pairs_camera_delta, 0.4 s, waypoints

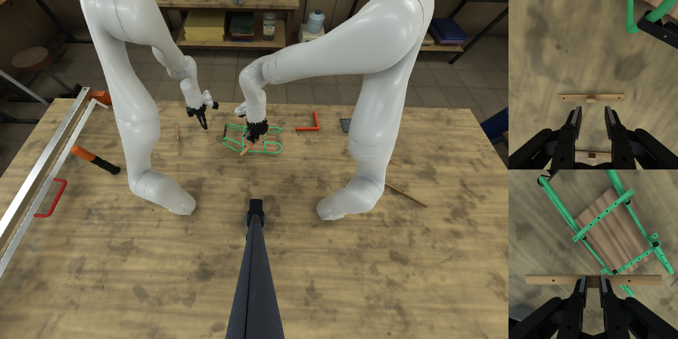R 6 -146 777, 0 41 91, 67 -68 30, 17. L -265 -245 900, 0 41 91, 33 86 -39, 34. Camera 803, 0 -41 -91

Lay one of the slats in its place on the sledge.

R: position x=-1 y=-35 z=+17 rotation rx=+0.4 ry=+12.3 rz=+27.7 grip=-4 | L: position x=+0 y=+0 z=+0 grip=-1
